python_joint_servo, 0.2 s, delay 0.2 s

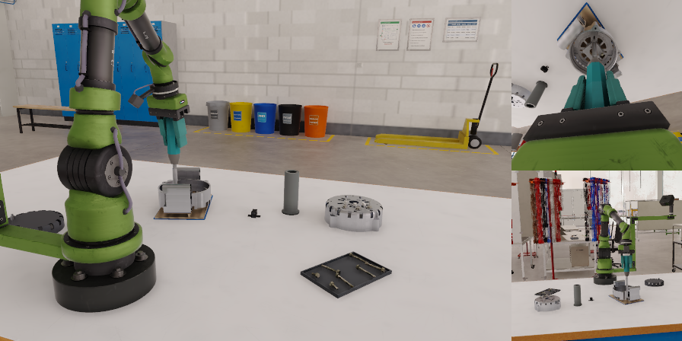R joints 3 6 18 112 -25 60 15, 381 77 188, 21 -4 -98, 19 98 0, 36. Camera -504 -452 383, 91 31 -26, 33 -94 1
arm.servo_j([0.046, 0.107, 0.313, 1.955, -0.439, 1.049, 0.259])
arm.gripper.move(0.036)

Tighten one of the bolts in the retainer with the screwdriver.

arm.servo_j([0.044, 0.106, 0.313, 1.964, -0.443, 1.043, 0.267])
arm.gripper.move(0.000)
